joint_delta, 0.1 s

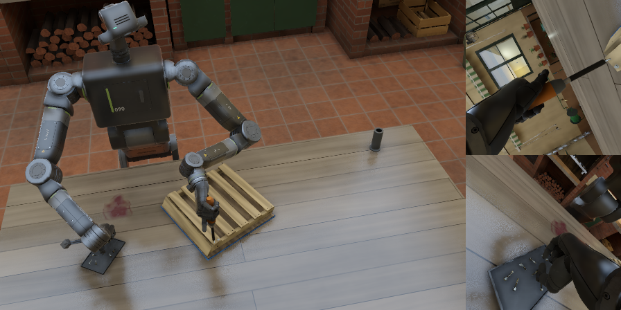R joints 62 19 -79 56 89 -108 -144, 425 -172 19, -5 0 -100, -100 -3 5, 2, tips 17 34 106, 18 60 108, 6 44 74, -10 40 66, -21 39 59. L joints 33 38 -47 115 -18 -73 -13, 548 267 211, 58 76 -29, -78 62 5, 0, tips 65 -96 78, 21 -31 76, 6 -28 64, -11 -28 59, -28 -41 71. Torso joints 324. Base. Camera 1534 163 1415, -72 10 -68, 18 98 -4

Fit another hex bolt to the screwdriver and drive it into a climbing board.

R500500500501500500500499t500499500i500500500m500500500r500501500l501500499 L497503502504503501502500t500501502i501500495m500497495r500498497l500499499
